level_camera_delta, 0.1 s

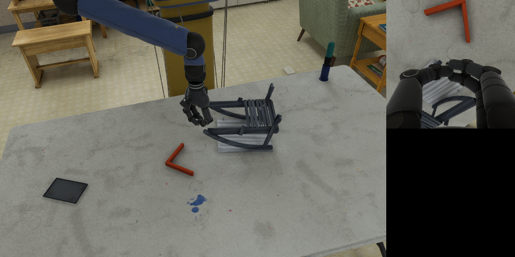R -37 894 1039, 0 100 -1, -67 1 74, 0, tips 0 -6 157, 15 4 159, -15 5 160. Base. Camera 1038, -5 66 75, 100 7 0

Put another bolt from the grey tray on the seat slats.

R548500518500502500500t500503498i500500500m500497499
